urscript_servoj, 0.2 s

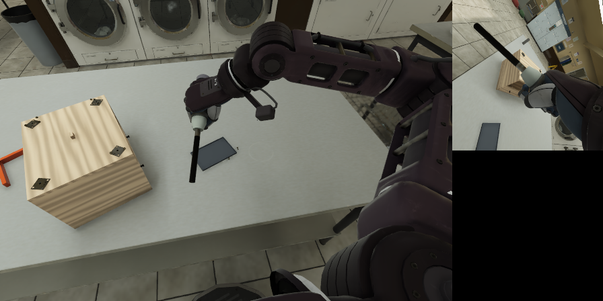R joints 91 67 -80 127 93 -53 -14, 437 -131 322, 28 2 -96, 32 94 11, 0, tips 30 53 86, 17 30 59, 4 29 59, -8 26 55, -18 25 53. Torso joints 685. Base. Head -26 51. Camera 119 -36 640, 56 -27 -78, -44 -90 0
servoj([1.5883, 1.1776, -1.3916, 2.2093, 1.6173, -0.9302, -0.2523])
rq_move(255)
set_thumb([0.030, 0.053, 0.086])
set_index([0.017, 0.030, 0.059])
set_middle([0.004, 0.029, 0.059])
set_ring([-0.008, 0.026, 0.055])
set_little([-0.018, 0.025, 0.053])
set_torso([0.685])
set_base([0.000, 0.000, 0.0000])
set_head([-0.4503, 0.8972])

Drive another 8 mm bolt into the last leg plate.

servoj([1.5961, 1.2118, -1.3867, 2.1721, 1.7717, -1.0398, -0.1358])
set_thumb([0.028, 0.056, 0.085])
set_index([0.018, 0.039, 0.046])
set_middle([0.004, 0.038, 0.051])
set_ring([-0.009, 0.035, 0.046])
set_little([-0.018, 0.033, 0.040])
set_base([0.000, 0.000, -0.0003])
set_head([-0.4484, 0.8970])
